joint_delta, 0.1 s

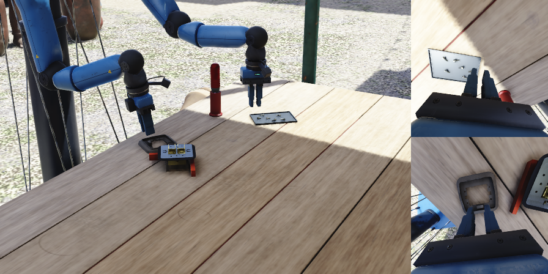R joints -5 3 108 8 -105 128, 463 -154 63, 9 14 -99, 86 -51 0, 24. L joints -3 39 56 0 -95 133, 658 189 76, -1 0 -100, -76 -65 1, 15. Torso joints 660. Base. Camera 1514 -1451 740, -50 77 -39, 84 53 -2

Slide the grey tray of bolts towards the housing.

L501497498500505499500 B500500500
